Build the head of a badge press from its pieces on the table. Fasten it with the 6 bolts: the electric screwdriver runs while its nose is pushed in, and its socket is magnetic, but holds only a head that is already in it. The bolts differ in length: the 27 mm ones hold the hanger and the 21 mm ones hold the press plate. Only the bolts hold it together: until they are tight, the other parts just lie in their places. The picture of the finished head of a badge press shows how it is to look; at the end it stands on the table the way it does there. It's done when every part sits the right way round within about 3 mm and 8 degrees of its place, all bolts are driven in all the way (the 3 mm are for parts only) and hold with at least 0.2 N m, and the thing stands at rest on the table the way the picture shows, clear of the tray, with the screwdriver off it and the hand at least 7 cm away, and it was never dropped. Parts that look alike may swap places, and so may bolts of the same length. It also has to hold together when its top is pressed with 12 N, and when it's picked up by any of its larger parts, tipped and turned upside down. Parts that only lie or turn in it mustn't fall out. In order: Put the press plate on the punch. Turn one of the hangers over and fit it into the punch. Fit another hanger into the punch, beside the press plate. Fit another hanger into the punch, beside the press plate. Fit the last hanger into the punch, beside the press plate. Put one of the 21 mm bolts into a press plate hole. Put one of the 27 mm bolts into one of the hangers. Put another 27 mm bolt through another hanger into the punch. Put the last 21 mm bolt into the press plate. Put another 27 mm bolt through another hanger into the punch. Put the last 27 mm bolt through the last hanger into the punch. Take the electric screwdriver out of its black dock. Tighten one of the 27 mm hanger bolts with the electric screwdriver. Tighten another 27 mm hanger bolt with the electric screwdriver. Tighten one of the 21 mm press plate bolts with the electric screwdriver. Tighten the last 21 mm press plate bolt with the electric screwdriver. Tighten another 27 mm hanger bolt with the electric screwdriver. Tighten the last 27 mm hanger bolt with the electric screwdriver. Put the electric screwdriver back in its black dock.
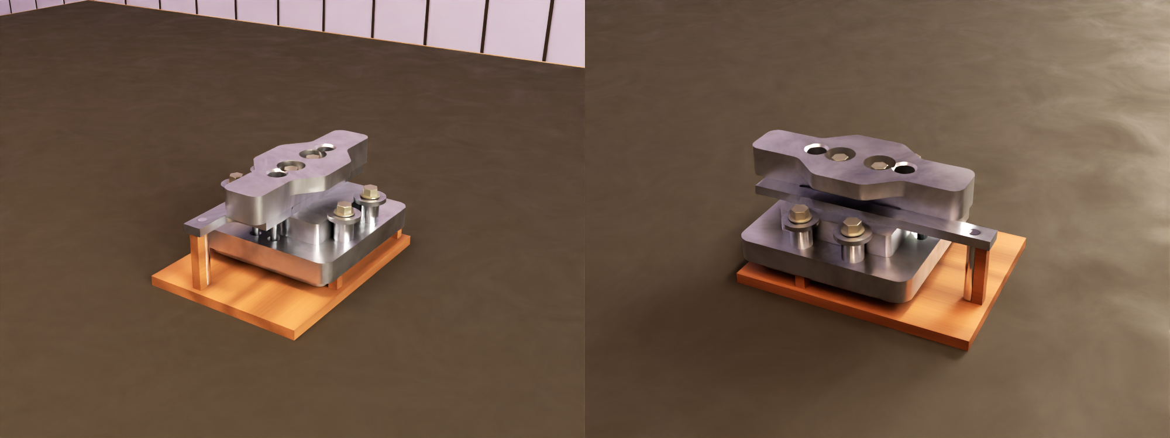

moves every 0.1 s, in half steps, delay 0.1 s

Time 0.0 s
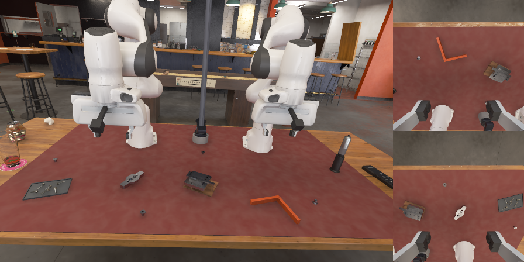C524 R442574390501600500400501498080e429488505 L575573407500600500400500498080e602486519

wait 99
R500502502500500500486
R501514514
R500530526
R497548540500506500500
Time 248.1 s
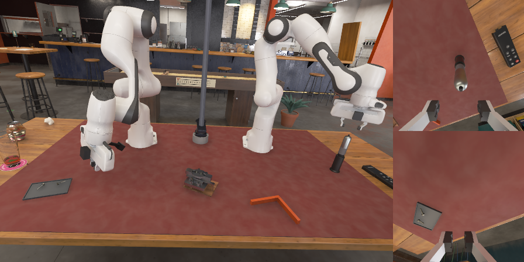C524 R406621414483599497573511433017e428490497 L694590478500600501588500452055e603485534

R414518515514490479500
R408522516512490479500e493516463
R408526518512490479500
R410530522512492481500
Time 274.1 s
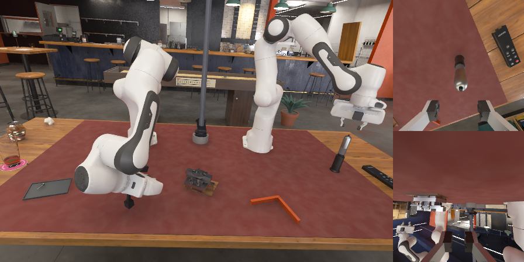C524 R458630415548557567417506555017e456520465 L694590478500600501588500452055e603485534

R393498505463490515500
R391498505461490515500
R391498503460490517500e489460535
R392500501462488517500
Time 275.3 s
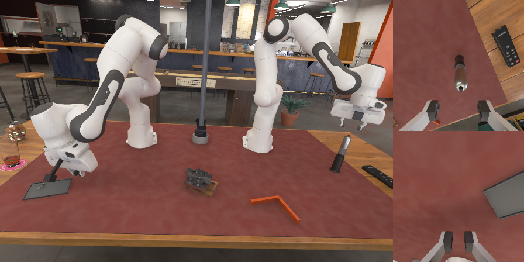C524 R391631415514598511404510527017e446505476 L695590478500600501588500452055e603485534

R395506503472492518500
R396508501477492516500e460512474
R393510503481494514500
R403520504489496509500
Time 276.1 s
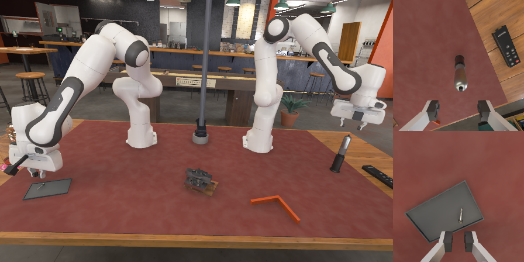C524 R351638417499599488401501516017e428512465 L695590478500600501588500452055e604485534

hold
R500500500
hold
hold
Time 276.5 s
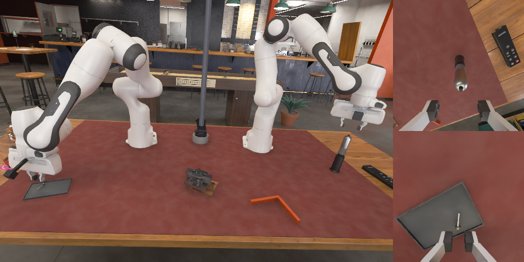C524 R351641416498599488401500517017e427514463 L695590478500600501588500452055e603485534

hold
hold
hold
hold
hold
hold
hold
hold
R500500500
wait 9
R502506504e504504496
R503518514
R504528518
R503528516
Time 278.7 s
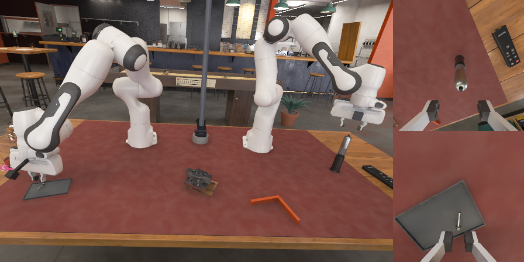C524 R351643418498599488401500517017e427515462 L694590478500600501588500452055e603485534

R503524508
R500518504
R500514500
R498510500
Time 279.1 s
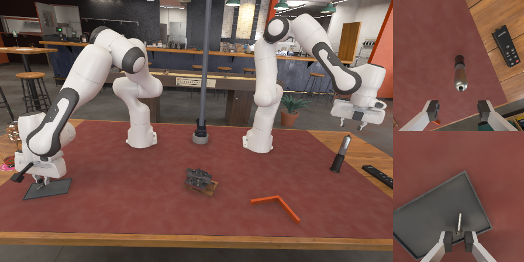C524 R351648420498599488401500517017e426517460 L695590478500600501588500452055e603485534

R502508500
R502506500
hold
hold
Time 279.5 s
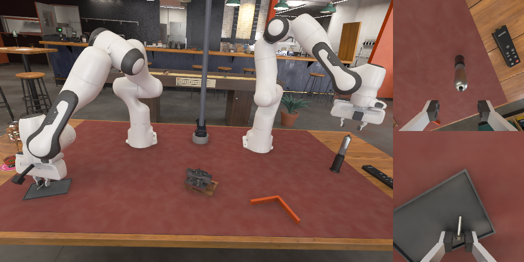C524 R351650420498599488401500517017e426518460 L695590478500600501588500452055e603485534

R500500500498500500490
hold
hold
hold
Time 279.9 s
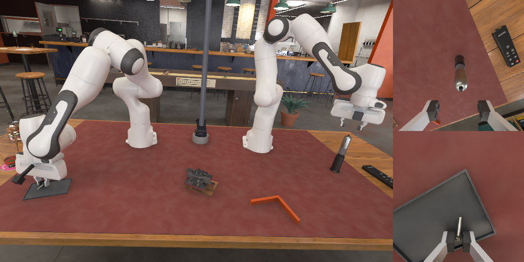C524 R351650420498599487401500517011e425518460 L695590478500600501588500452055e603485534

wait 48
R500494500
R500486500
R500478500
R500476500
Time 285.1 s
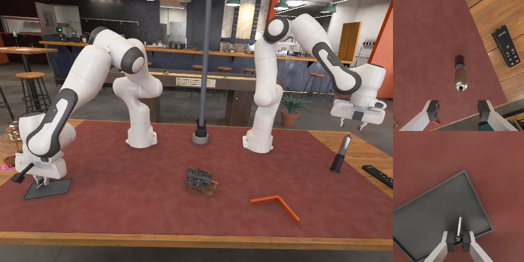C524 R351648420498599487401500517011e426517460 L695590478500600501588500452055e603485534

R502482500
hold
hold
hold
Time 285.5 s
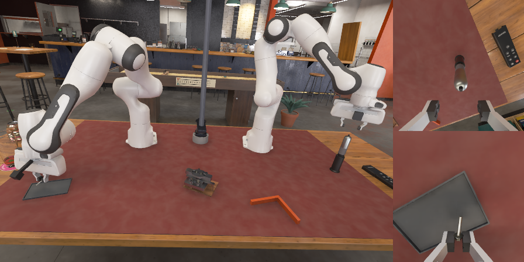C524 R352645420498599487401500517011e426514462 L695590478500600501588500452055e603485534

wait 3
Re477490510
Re456480520
R498498500e450478524
Re452480524
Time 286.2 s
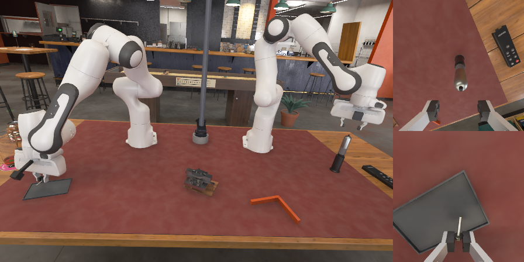C524 R351645420498599487401500517011e422512464 L695590478500600501588500452055e603485534

Re452482524
Re456486524
Re470490518
hold
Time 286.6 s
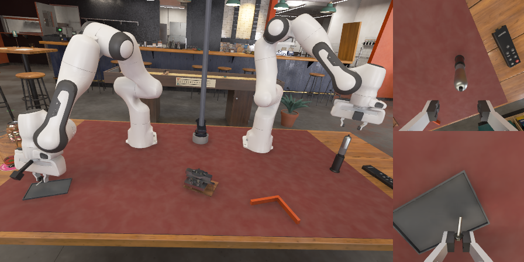C524 R351645420498599487401500517011e412509469 L695590478500600501588500452055e604485534

R500500498
hold
R500500500
hold
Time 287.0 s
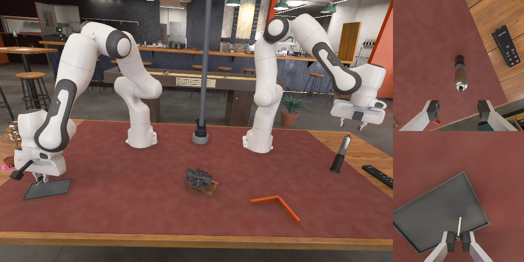C524 R351645420498599487401501517011e411508470 L695590478500600501588500452055e603485534

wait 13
R500498500
R506488501
R514476501
R536468503
R561470509502500500500
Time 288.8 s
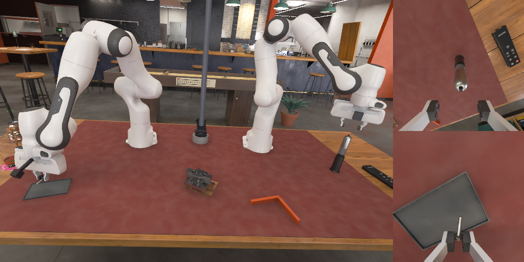C524 R354641420498599487401501517011e414505474 L695590478500600501588500452055e603485534

R583474513506490499500
R597480520514474497500
R602484523520462498500
R605486521524456498500
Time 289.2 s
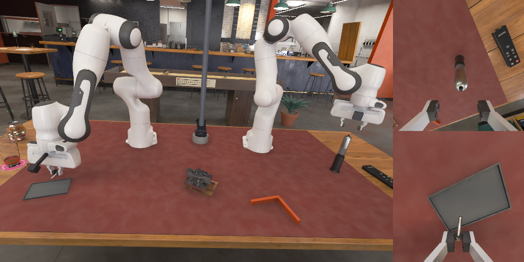C524 R372636423500600493400501505011e422498482 L694590478500600501588500452055e603485534

R603486519526450500500
R601484519528446502500
R601486521528442506500
R601486521529440511500
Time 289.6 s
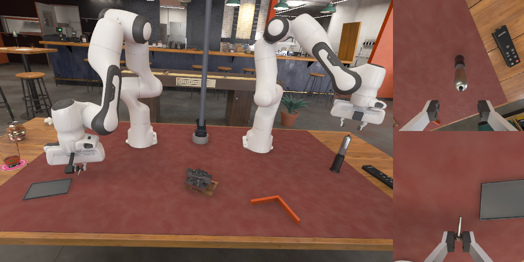C524 R391633427499600510404502472011e427494488 L695590478500600501588500452055e603485534

R598486523529440513500
R595484520527440514500
R593484518525438518500
R593486516522438522500
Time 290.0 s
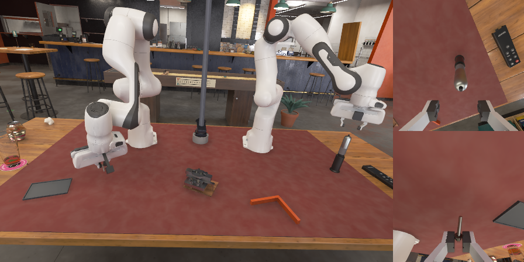C524 R411630432481595525425503433011e432491494 L695590478500600501588500452055e603485534

R591488516520440524500
R587490514516442525500
R581492513514442527500
R579492511510442527500
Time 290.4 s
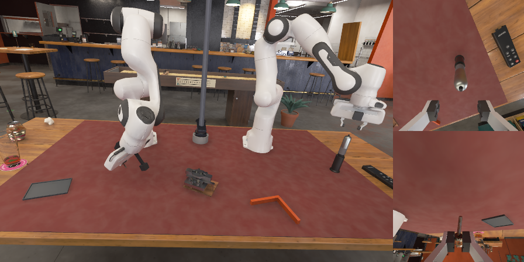C524 R433627436450584522467505406011e441491498 L694590478500600501588500452055e603485534

R580494509508442527500
R581496511504444526500
R583494513502444528500e553510517
R583492513498444528500
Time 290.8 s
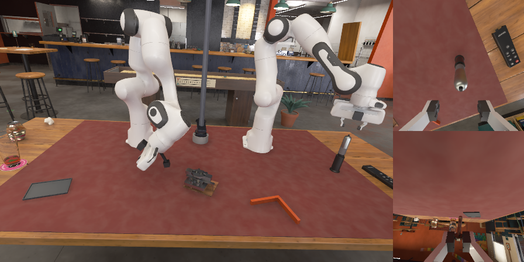C524 R447625438431573503503507400011e448493499 L695590478500600501588500452055e603485534

R582492509494446526500
R582496509492446525500
R587496510490446525500
R591496512488448523500
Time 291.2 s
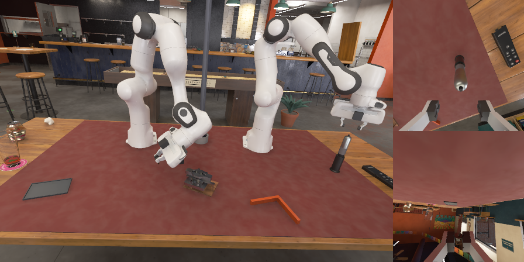C524 R468624440424556466546508412011e461496504 L695590478500600501588500452055e603485534

R591496514486448521500
R593496514484446521500
R599498513482448519500e549522532
R605500513481450516500
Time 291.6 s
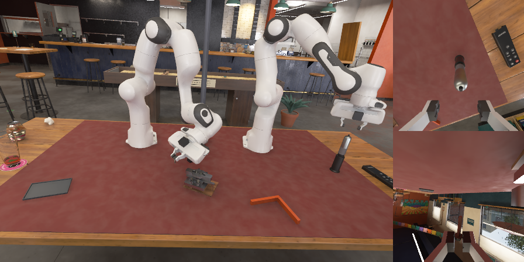C524 R485623442435541437572509432011e468499508 L695590478500600501588500452055e603485534

R609502514483456513500
R609506514485464509500
R601514511492478505500
R591522512496490502500
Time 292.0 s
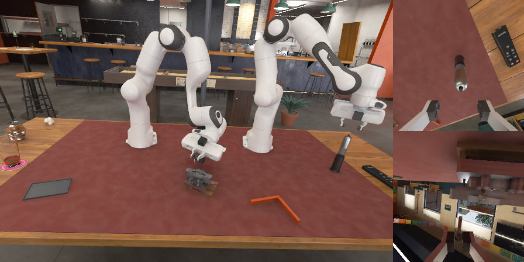C524 R511623445457526414590511458011e481507514 L695590478500600501588500452055e603485534

R560530507
R528536504
R506528501
hold
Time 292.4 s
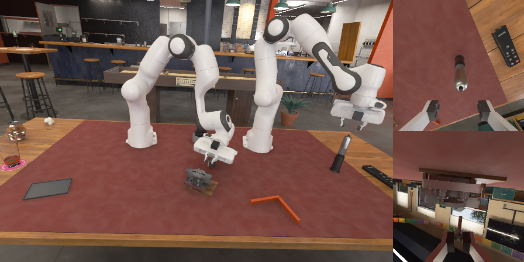C524 R522630447459525412591510460011e488514515 L694590478500600501588500452055e603485534

hold
R498500498
hold
hold
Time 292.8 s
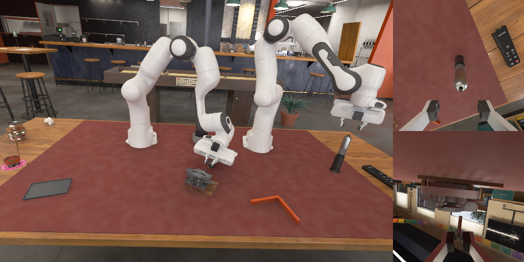C524 R522631447459525412591510460011e488514514 L695590478500600501588500452055e603485534

hold
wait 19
R498500496
R495500486
R490502475498500502500
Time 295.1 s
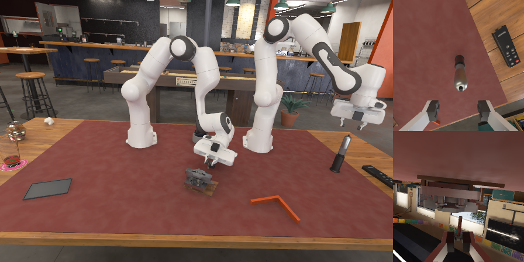C524 R522631446459525412591510460011e488514514 L695590478500600501588500452055e603485534

R488502471
R490504475
R495504486
R499506494
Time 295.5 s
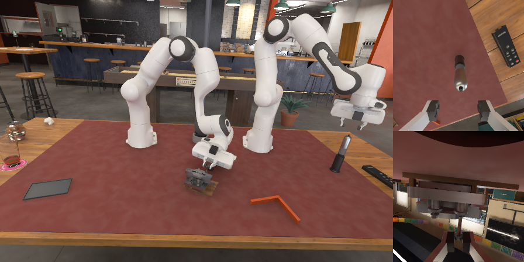C524 R519631440459524412591511460011e488515512 L695590478500600501588500452055e603485534

R500504498
hold
R500502500
hold
R498502502
R498502502
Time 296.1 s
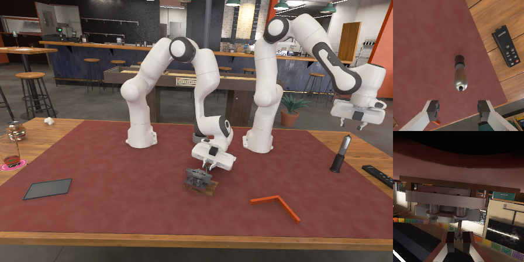C524 R519632440459524412591511460011e488516512 L695590478500600501588500452055e603485534

R498502500
R500502498
hold
R500500498
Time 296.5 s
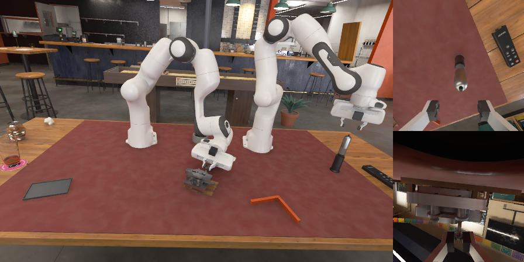C524 R519633440459524412591511460011e489516512 L695590478500600501588500452055e603485534

R500500498
hold
hold
hold
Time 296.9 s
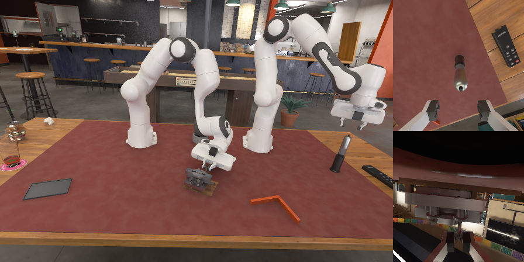C524 R519633440459524412591511460011e489516512 L695590478500600501588500452055e603485534

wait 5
R500502502
R500508502
R500512502
R498510500
R498506500
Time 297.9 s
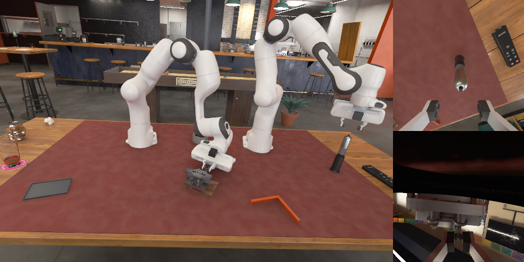C524 R519635440459524412591511460011e490517511 L695590478500600501588500452055e603485534

R496504500
R496504500
R496504500e503502506
R498504502
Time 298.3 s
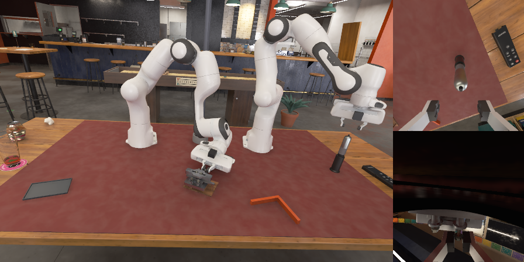C524 R518635440459524412591511460011e490517511 L695590478500600501588500452055e603485534

R500504502
hold
R500502500
hold
hold
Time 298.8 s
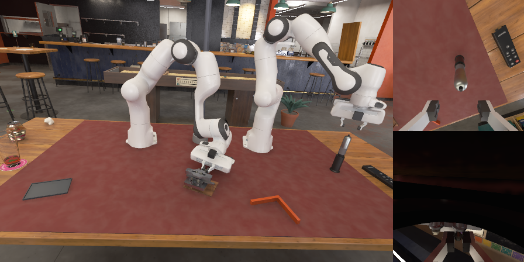C524 R518636440459524412591511460011e490518512 L695590478500600501588500452055e603485534

hold
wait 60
R500500500500500500515
R500500500500500500504
hold
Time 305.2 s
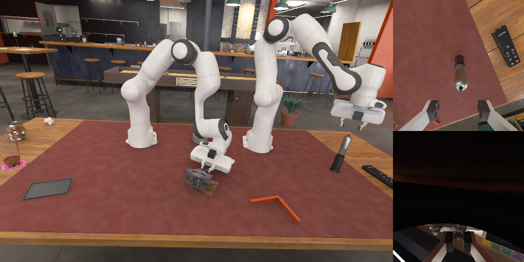C524 R518636440459524412591511460021e491518512 L695590478500600501588500452055e603485534

hold
hold
R501496506 L500512496
R505490514 L501526494
R510484527 L501542490
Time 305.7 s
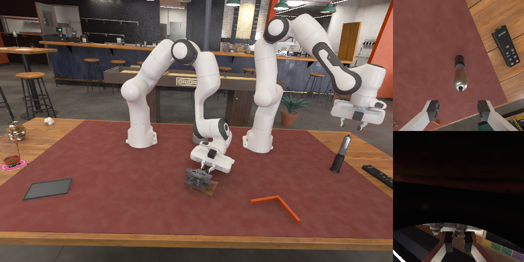C524 R518636441459524412591511460015e490517513 L695591478500600501588500452055e605485533

R509478533 L501548490
R485468529502504498500 L501550492
R452460518504510496540 L501542494498500500500
R429458506513526491540 L500536498
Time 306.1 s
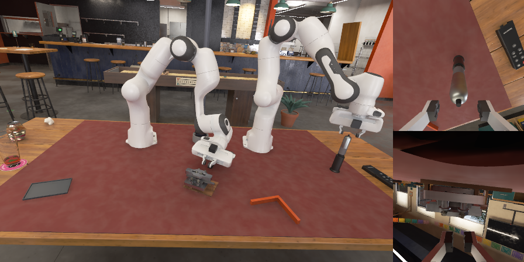C524 R517630447457525413591510459015e485511515 L695601476500600501588500452055e612485528

R422464497521540486540 L500532502
R422468491526550480540 L500524502
R423472489526552478535 L500516500
R427474490522554476500
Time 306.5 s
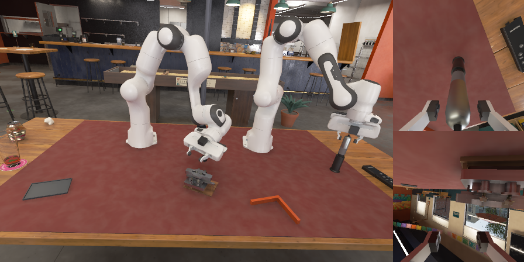C524 R501622447439543433576509436066e471500510 L695607476500600500588500452055e615486526

R431478490521554472500 L500502500500500500460
R437478488519554470500 L500500500500500500460
R439476487517554467500 L500500500500500500460
R439478485515554467500 L500500500500500500460
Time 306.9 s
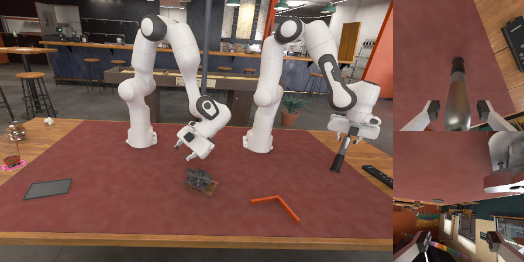C524 R487618445431564466549507413080e457493507 L695608476500600500588500452039e615486526

R437478481511556465500 L500500500500500500468
R437480483507556462500
R435480482503556462500
R435480484499556462500
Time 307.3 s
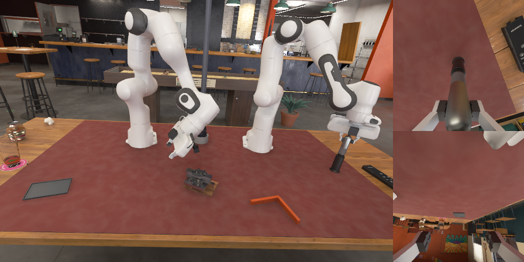C524 R475614442440580494517505402080e446490507 L695608476500600500588500452032e615486526

R435480484495558461500
R433476484491558461500
R431474480487556463500
R426470477483556464500e410498546
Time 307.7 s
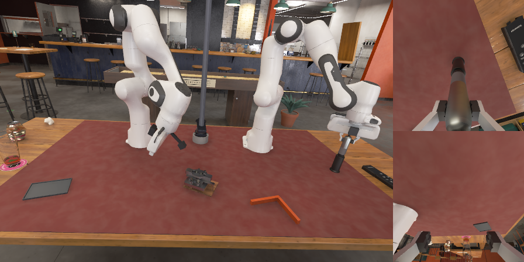C524 R460609439471595512470503405080e425486514 L695608476500600500588500452032e615486526

R422470475481556466500
R418468473481550470500
R418468475482540478500
R427474480487524489500
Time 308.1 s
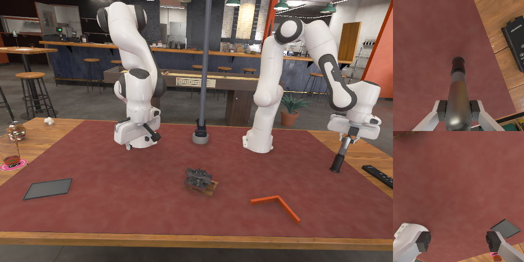C524 R445603434495600506439502421080e412487523 L695608476500600500588500452032e615486526

R443480487
R466488493
R488496497 L500500500
hold
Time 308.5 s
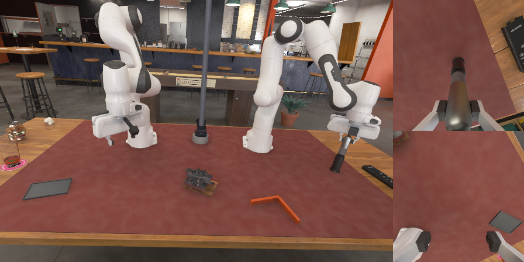C524 R433598431501600500431501428080e406488530 L695608476500600500588500452032e615486526

hold
R500500500500500500500
hold
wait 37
L500492500
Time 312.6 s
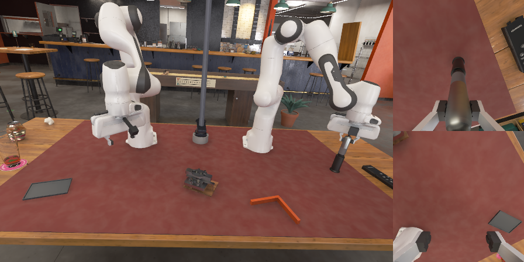C524 R433599431501600500431501428080e406488530 L695608476500600500588500452031e615486526

L500480500
L502460500
L504440498
L504428498
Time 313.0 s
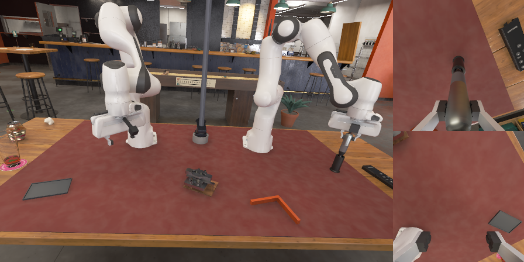C524 R433599431501600500431501428080e406488530 L695601476500600500588500452031e611485529

L502424498
L502422500
L502420502
L486420499
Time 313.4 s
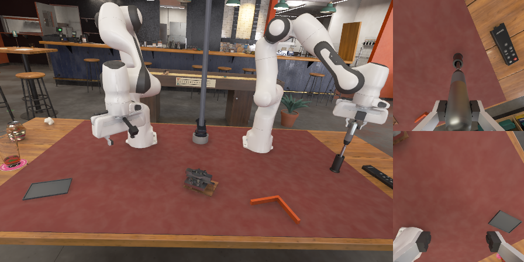C524 R433599431501600500431501428080e406488530 L696584476500600500588500452031e603485535

L457422490
L431426484500512500500
L413434484500530500500
L407442486500550500500
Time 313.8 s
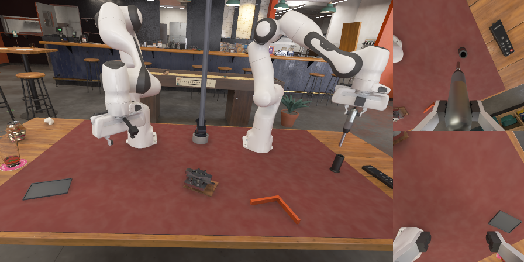C524 R433599431501600500431501428080e406488530 L685570474500600500585500447031e593487542

L407448486500566500500
L407456486502576502500
L407460484502580502500
L409466484500580502500
